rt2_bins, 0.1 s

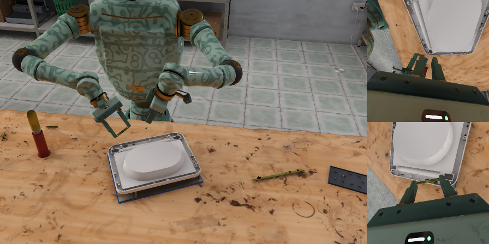R 477 15 127, 16 54 -83, 72 -64 -28, 56. L 512 141 221, -13 -43 -89, 99 -4 -13, 20. Base. Camera 1469 375 937, -79 -10 -60, -12 99 0

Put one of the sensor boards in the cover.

0 133 140 131 135 113 143 134 130 122 119 123 126 113 209 128 128 128
